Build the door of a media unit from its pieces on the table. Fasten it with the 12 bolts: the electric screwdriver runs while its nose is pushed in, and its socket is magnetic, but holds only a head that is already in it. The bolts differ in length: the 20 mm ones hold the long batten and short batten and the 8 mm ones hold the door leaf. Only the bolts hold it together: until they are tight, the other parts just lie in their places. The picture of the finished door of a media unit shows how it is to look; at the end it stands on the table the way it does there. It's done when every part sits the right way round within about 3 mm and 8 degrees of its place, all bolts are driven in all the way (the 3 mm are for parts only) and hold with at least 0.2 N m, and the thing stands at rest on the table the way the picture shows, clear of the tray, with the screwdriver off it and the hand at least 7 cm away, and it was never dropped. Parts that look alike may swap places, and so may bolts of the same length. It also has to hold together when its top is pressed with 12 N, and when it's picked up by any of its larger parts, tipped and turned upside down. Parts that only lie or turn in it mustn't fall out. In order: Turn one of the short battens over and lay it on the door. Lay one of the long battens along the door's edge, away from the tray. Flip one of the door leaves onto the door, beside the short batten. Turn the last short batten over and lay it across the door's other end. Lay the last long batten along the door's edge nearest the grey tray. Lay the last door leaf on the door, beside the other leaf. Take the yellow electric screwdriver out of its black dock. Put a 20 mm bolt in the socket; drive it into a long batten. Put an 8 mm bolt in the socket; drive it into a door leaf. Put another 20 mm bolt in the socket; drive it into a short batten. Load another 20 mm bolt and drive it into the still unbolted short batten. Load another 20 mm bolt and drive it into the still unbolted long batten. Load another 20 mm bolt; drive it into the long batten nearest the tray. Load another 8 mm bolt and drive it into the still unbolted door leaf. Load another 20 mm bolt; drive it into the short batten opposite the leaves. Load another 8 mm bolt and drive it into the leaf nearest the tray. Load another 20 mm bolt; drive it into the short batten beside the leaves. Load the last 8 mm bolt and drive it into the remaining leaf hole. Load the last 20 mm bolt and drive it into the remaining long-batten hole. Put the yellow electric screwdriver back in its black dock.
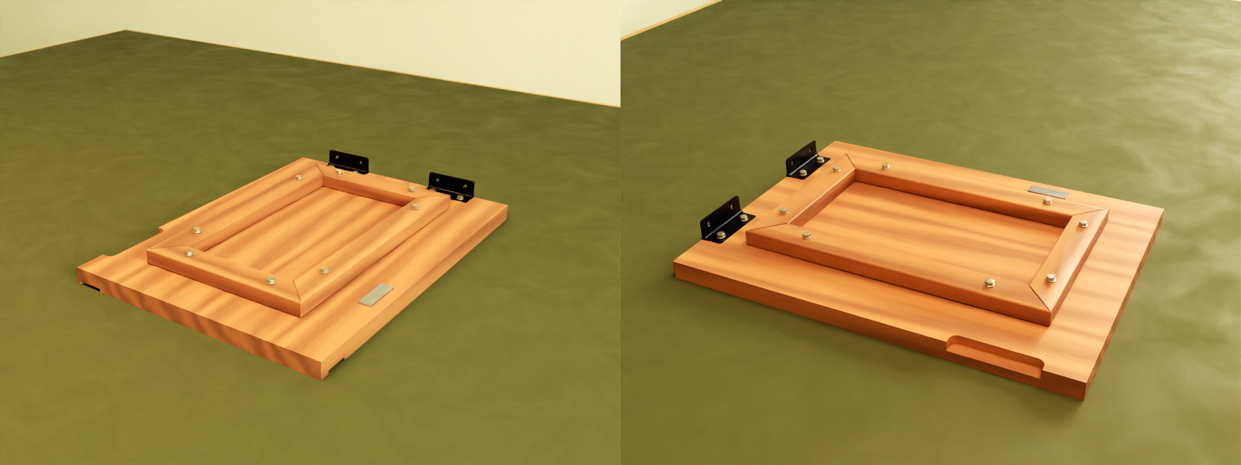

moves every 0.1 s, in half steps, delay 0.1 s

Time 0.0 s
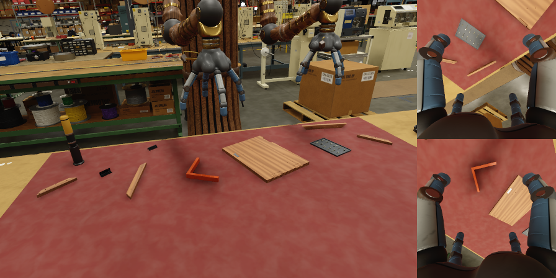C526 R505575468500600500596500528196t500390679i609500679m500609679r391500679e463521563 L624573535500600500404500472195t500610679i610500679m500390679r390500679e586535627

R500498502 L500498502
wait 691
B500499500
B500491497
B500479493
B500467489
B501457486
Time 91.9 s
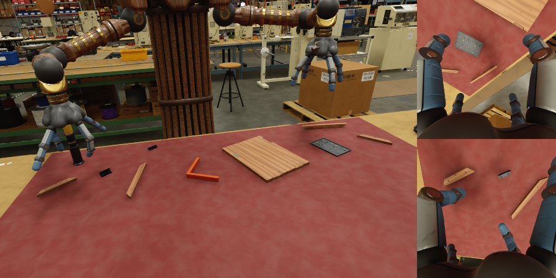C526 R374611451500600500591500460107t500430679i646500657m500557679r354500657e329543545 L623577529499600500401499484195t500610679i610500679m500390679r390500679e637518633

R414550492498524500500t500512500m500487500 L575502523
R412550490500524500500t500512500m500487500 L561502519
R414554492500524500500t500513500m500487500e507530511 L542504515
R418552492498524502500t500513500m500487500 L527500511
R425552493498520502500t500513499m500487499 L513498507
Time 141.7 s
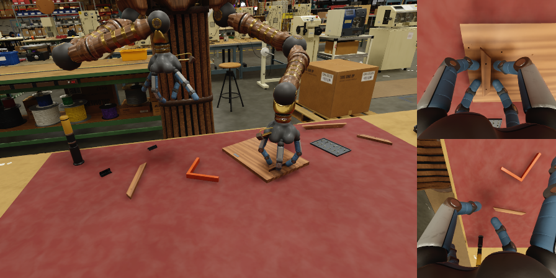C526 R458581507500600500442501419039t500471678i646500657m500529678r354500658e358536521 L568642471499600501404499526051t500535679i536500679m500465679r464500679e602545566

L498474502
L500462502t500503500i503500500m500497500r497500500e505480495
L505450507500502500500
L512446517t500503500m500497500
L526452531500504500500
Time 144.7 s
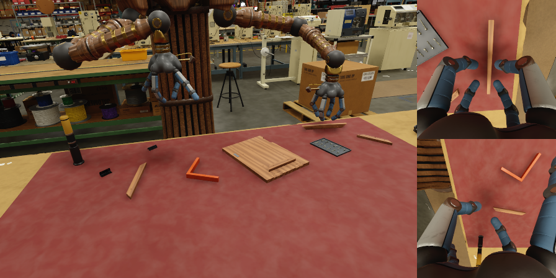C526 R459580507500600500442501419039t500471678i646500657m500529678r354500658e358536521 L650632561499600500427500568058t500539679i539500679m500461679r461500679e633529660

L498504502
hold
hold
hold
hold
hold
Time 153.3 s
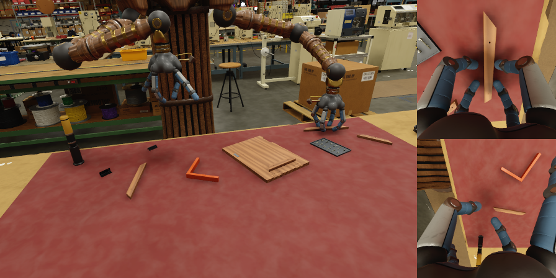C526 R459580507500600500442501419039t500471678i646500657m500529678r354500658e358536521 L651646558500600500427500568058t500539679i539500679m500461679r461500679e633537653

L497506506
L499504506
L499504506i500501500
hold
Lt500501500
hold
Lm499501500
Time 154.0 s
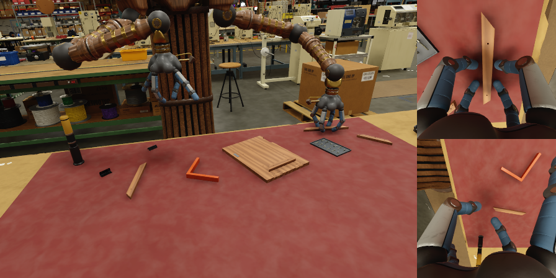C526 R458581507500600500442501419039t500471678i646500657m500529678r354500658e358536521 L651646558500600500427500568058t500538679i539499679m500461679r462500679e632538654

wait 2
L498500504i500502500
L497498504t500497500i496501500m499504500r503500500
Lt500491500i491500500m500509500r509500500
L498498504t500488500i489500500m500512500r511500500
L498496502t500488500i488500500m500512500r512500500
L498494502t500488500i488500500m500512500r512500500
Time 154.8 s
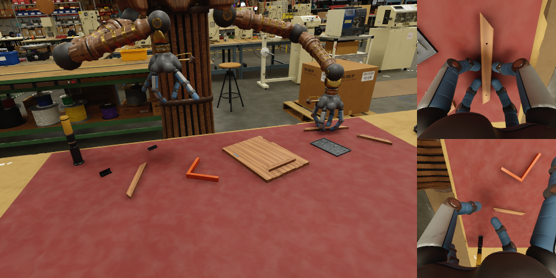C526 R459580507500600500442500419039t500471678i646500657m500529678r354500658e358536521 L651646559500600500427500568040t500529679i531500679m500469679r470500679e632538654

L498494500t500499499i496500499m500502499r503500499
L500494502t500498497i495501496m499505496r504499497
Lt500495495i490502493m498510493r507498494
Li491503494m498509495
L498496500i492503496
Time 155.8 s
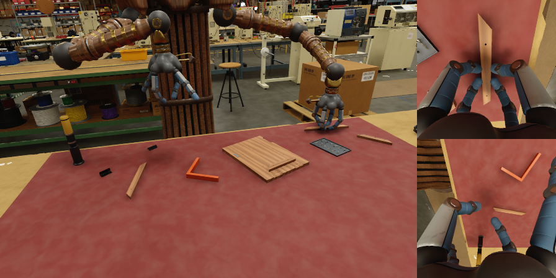C526 R459580507500600500442500419039t500471678i646500657m500529678r354500658e358536521 L651646559500600500427500568032t500526678i526498678m501474677r475501677e632536654

Li493506496m496506497
L498494502
L498490502
L498478500i493507497
L496468498
L487456495500504500500r507495497
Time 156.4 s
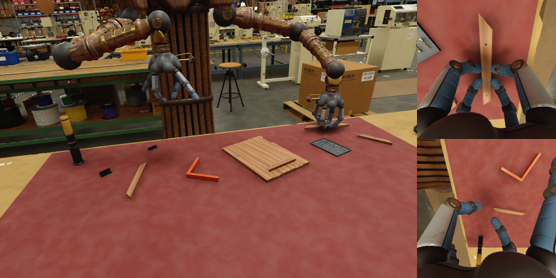C526 R459580507500600500442500419039t500471678i646500657m500529678r354500658e358536521 L651642558500600500427500568032t500526678i526499677m501474677r475501677e633534655

L478448489500506500500m495506498
L463448478500510500500e508472483
L446452466500514502500
L430460458500518502500t500494497
L424472451500522500500e508488451
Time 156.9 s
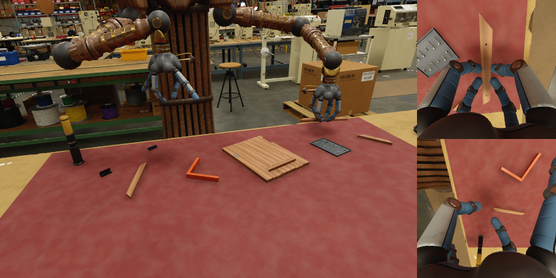C526 R458580507500600500442500419039t500471678i646500657m500529678r354500658e358536521 L642630552500600500433500575032t500526678i526499678m501474678r475501677e634529653

L417484448500524500500m494506497
L413490448500524500500
L413494448500524500500e500504434
L415496448500524502500
L417496448500524502500
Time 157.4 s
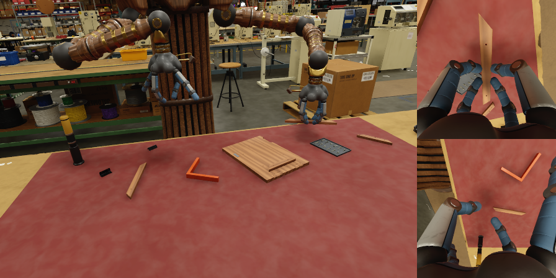C526 R459580507500600500442500419039t500471678i646500657m500529678r354500658e358536521 L620627538500600500452500588032t500526678i526499678m501474678r475501677e635528639

L415498448498524500500r507495497e493506424
L415500446498524500500
L415500446500524500500
L415498446500524500500m494506497e482508416
L415496446498524500500r507494497
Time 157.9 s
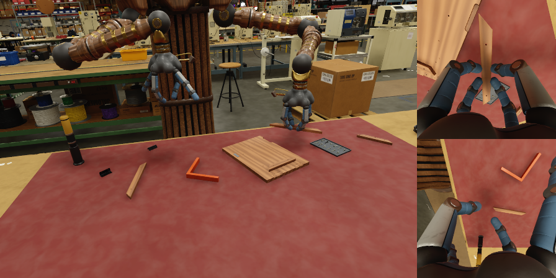C526 R459581507500600500442500419039t500471678i646500657m500529678r354500658e358536521 L595627521500600501475500597032t500526678i526499678m501474678r475501678e632530614

L415496446498524500500m493506497
L415500446500524500500e469506411
L417500446500522500500
L417498446498522500500
L413498446498524500500e455506415
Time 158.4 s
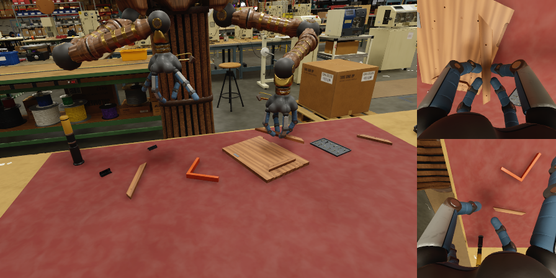C526 R459581507500600500442500419039t500471678i646500657m500529678r354500658e359536521 L572628505500600500497500600032t500526678i526499678m501474678r474501678e624531592

L411500444498524500500
L413502444498524500500
L417506450500524500500e444508420
L428512456500520500500
L439522465498516500500
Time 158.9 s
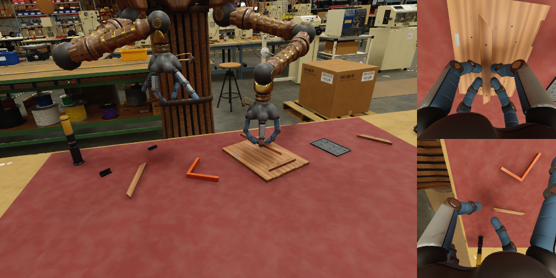C526 R458581507500600500442500419039t500471678i646500657m500529678r354500658e358536521 L552629492500600501518499598032t500526678i526499678m501474678r474501678e613532575

L459528475498510500500m494507497
L474528485498506500500
L489522493498504500500
L496514500
L500506502
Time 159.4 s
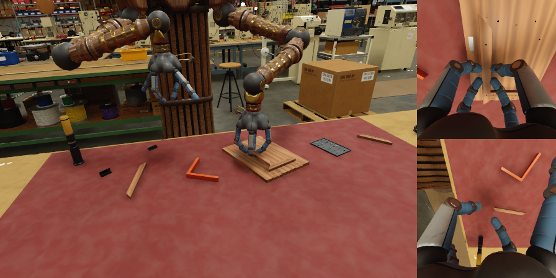C526 R458581507500600500442501419039t500471678i646500657m500529678r354500658e358536521 L543636486500600501525499597032t500526678i526499678m501474678r474501678e605537566

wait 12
Lt501494497
Lt501494497
Lt501494497
Lt501494497
Lt501494497
Lt501494497
Lt501494497
Lt501494497
Lt501494497
Lt501494497
Lt501494497
Lt501494497
Lt501494497
Lt501494497
Lt501494497
Lt501494497
Lt501494497
Lt501494497
Lt501494497
Lt501494497
Lt501494497
Lt501494497
Lt501494497
Lt501494497
Lt501494497
Lt501494497
Lt501494497
Lt501494497
Lt501494497
Lt501494497
Lt501494497
Lt501494497
Lt501494497
Lt501494497
L498502502t501494497
L497508504t501494497e493500493
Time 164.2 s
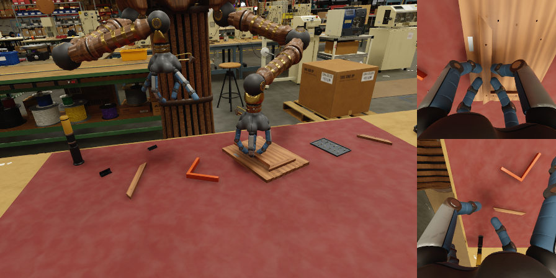C526 R458581507500600500442501419039t500471678i646500657m500529678r354500658e358536521 L543637486500600500525500597032t500526678i526499678m501474678r474501678e605538566

L497514506t501494497
L497518506498502498500t501494497
L499518506t501494497
L500512504t501495498
L500506502t501496498
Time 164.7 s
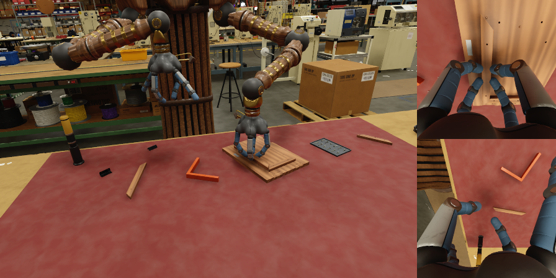C526 R458581507500600500442501419039t500471678i646500657m500529678r354500658e358536521 L543642487501600499526500597029t500524677i525501677m500475677r475499677e604539566

Lt501496498
Lt501496498i494504498r507496496
L500498502t501496498
hold
Lt501496498
Lt501496498
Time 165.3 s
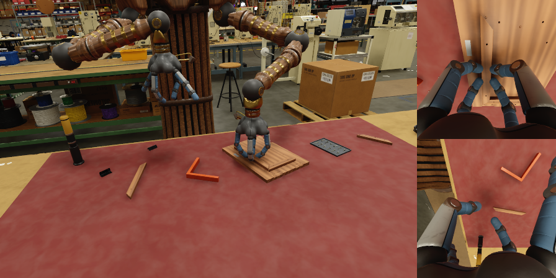C526 R458581507500600500442501419039t500471678i646500657m500529678r354500658e358536521 L543642487501600500526500597029t500524677i525501677m500475678r475499677e604540566

Lt501496498
Lt501496499
Lt501496499r507497497
Lt501496498
Lt501496498i494503497
Lt501496498
Lt501496498
Lt501496498
Lt501496498
Lt501496498
Lt501496498
Lt501496498
Lt501496498
Lt501496498
Lt501496498
Lt501496498
Lt501496498r507498496
Lt501496498
Lt501496498
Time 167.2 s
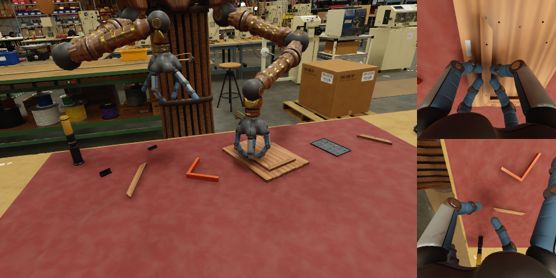C526 R458581507500600500442501419039t500471678i646500657m500529678r354500658e358536521 L543642487501600499526500597029t500524677i525500677m500475678r475500677e604540566

Lm496506497r507497497
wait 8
Lm497507497
hold
hold
hold
hold
hold
hold
hold
Lr506496497
L500498502500500502500
L500496502502498502500
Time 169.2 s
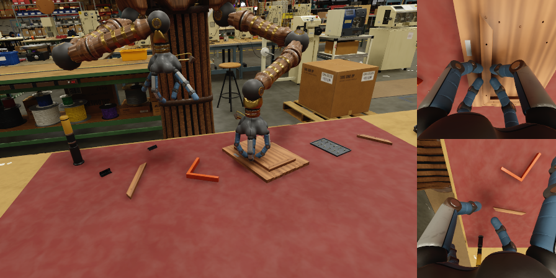C526 R458581507500600500442501419039t500471678i646500657m500529678r354500658e358536521 L543642487501600499526500597029t500524677i525500677m500475678r476500677e604540566

hold
L498500502
L498502502
L498502502
Li494503497
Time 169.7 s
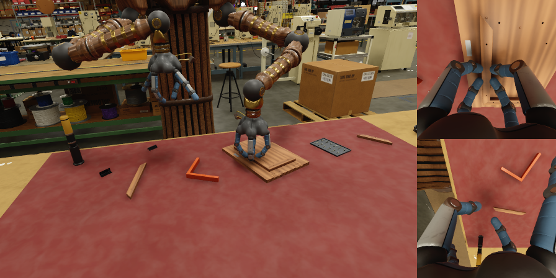C526 R458581507500600500442501419039t500471678i646500657m500529678r354500658e358536521 L543642488500600501525500597029t500524677i525500677m500475678r476500677e604540566

L500500502
Lm497507497
hold
L498500502
hold
hold
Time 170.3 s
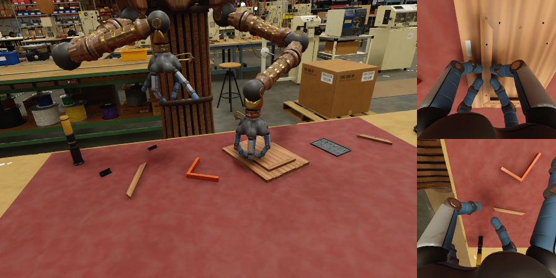C526 R458581507500600500442501419039t500471678i646500657m500529678r354500658e358536521 L543643488500600500525500597029t500524677i525500677m500475678r476500677e604540566

Lt500498500i497501499m499503499r503498499
Lt500501500i501500500m500499500r499500500
L498498502
Lt500502500i502500500m500498500r498500500
Lt500502500i503501500m500498500r498500500
Lt500503500i504501500m500496500r496500500
Lt500509501i507500501m500493501r492500501
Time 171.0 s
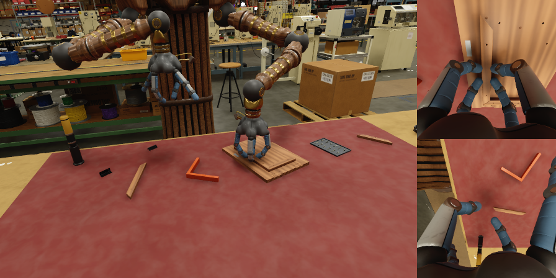C526 R458581507500600500442501419039t500471678i646500657m500529678r354500658e358536521 L543643488500600501525500597034t500526678i527500677m500473678r473500677e604540566

Lt500510501i507500501m500493501
Lt500507501
Li503500501r497500501
Lm500498500
Lt500499500
L500496502
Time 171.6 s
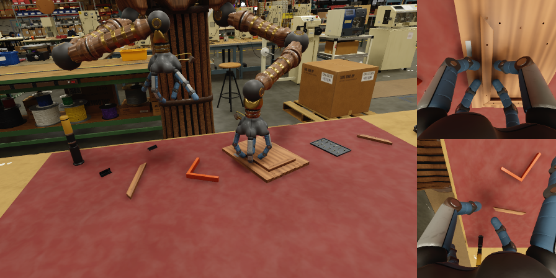C526 R458581507500600500442501419039t500471678i646500657m500529678r354500658e358536521 L543643488500600500525500597052t500536679i535500679m500465679r465500679e604540566

L500494502
L498494502
L498496502
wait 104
R498500502t500497500m500503500
R495508505t500491500m500509500e496492500 L500494502
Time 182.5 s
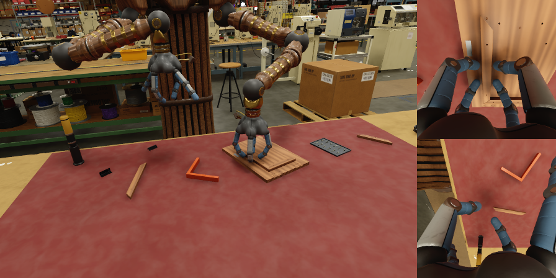C526 R458581507500600500442501419039t500471678i646500657m500529678r354500658e358536521 L543642488500600500525500597051t500535679i535500679m500464679r465500679e604540566

R489518509m500509501e484484504 L500488502500500502500
R478532517500504500500e469474508 L500476502
R468546522500506500500e458466515 L500464502e501482494
R459558529500508500500e453490526 L504452503
R454566536500508500500m500501500 L511442505
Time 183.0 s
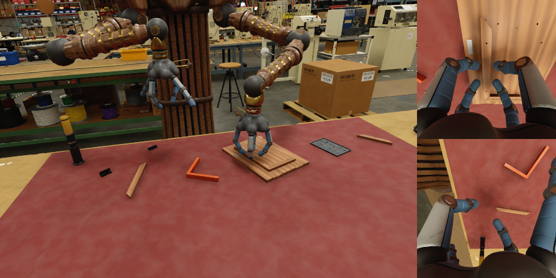C526 R454588510500600500440500420057t500462678i646500657m500538679r354500658e352530523 L543638488499600501525500597051t500535679i535500679m500464679r465500679e605538567

R454574536500508500500 L524446513
R453574532500510500500e455544544 L543450523
R454574534500510500500 L565464534e539474542
R450574536500508500500 L582474543
R450576536498508500500 L586480548
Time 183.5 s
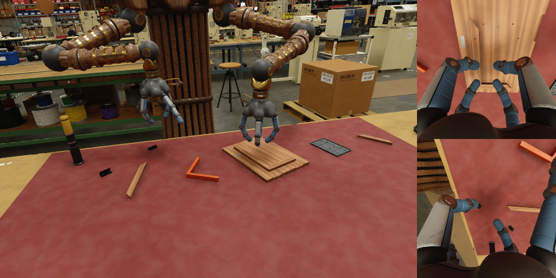C526 R441608518500600500433500426058t500462678i646500657m500539679r354500658e339540535 L553624492499600500525500597051t500535679i535500679m500464679r465500679e614530574

R450578534498510500500 L586482548e544484563
R455574530500508500500e466532550 L590480546
R461572525500506500500e474540551 L592482543
R472562519500506500500 L591482539
R482550514 L591484539
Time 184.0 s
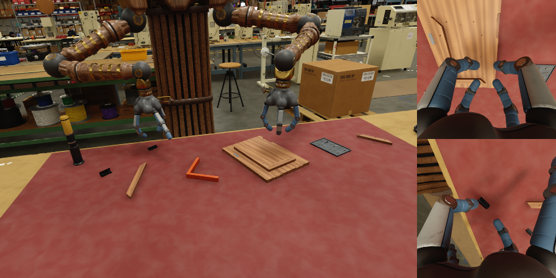C526 R429629526500600500428500431058t500462678i646500657m500539679r354500658e328551551 L577619505499600500525500597051t500535679i535500679m500464679r465500679e626524594

R491532507 L594480541e523480560
R497520504 L592480543500500498500
R498510502 L592480545
L592482545e517482558
R498498502 L592480543
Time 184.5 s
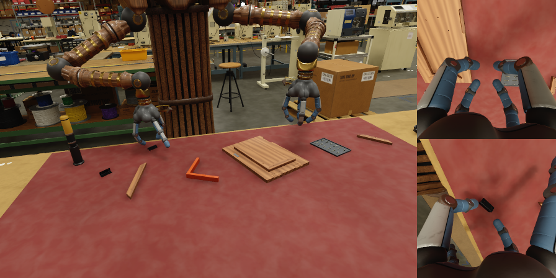C526 R427638528500600500427500432058t500462678i646500657m500539679r354500658e327555555 L602615516499600500526500597051t500535679i535500679m500464679r465500679e633520613

L590482542
L590484542e508486547
Re504506500 L588484542
L579484541
L567486536e504490532
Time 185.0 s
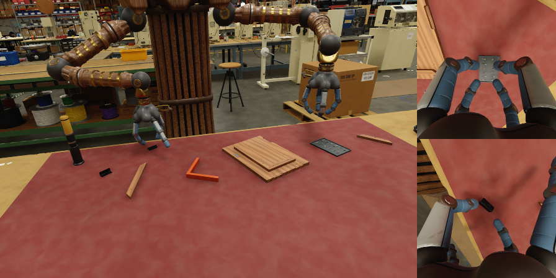C526 R427638528500600500427500432058t500462678i646500657m500539679r354500658e327555556 L628610527499600500526500597051t500535679i535500679m500464679r465500679e636515629

L548486526
L528492517
L511494509
hold
hold
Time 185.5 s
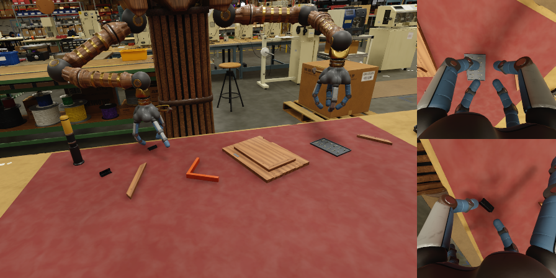C526 R427638528500600500427500432058t500462678i646500657m500539679r354500658e327556556 L640608533499600500526500597051t500535679i535500679m500464679r465500679e637514635

hold
hold
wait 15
R498504502500502500500
R498512502
R498522502
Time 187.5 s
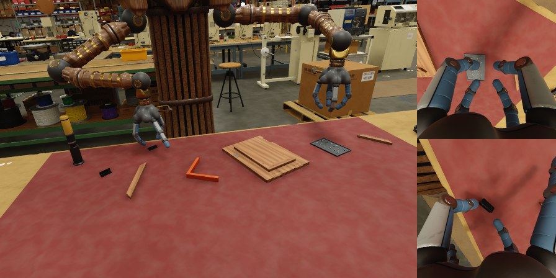C526 R427639528500600500426500433058t500462678i646500657m500539679r354500658e327556556 L640608533499600500525500597051t500535679i535500679m500464679r465500679e637514635

R498528502
R498528502e506508503
R498524500
R498516500
R498508502500502498500
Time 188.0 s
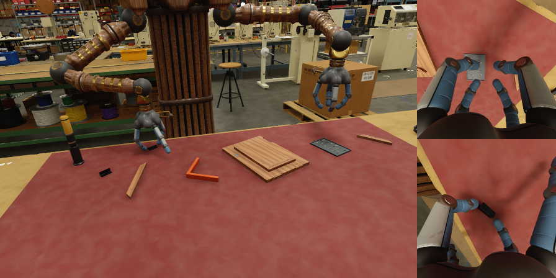C526 R427646528500600500426500433058t500462678i646500657m500539679r354500658e328559557 L640608533499600500525500597051t500535679i535500679m500464679r465500679e637514635

R498504502
hold
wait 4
Rt500504501m500495500
Rt500510501
Rt500505500m500494500
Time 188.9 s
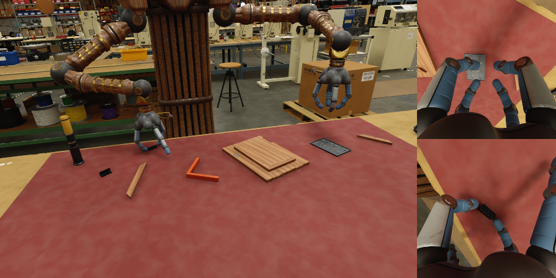C526 R427646528500600500425500433054t500464679i646500657m500537679r354500658e328560558 L640608533499600500525500597051t500535679i535500679m500464679r465500679e637514635

Rt500506500m500494500
Rm500494500
Rt500504499i498500502m500496498r502500502
Rt500505497i493500506m500494496r507500506
Rt500507497i492500506m500492496
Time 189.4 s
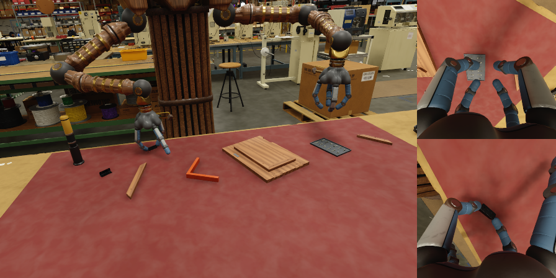C526 R427646528500600500425500433044t500470680i646500657m500533680r354500658e328560558 L640608533500600500525500597051t500535679i535500679m500464679r465500679e637514635

Ri492500506r508500506
R498498502i492500506m500492498r507500505
Rr508500505
Ri493500505r508500505
Ri493500505r507500505
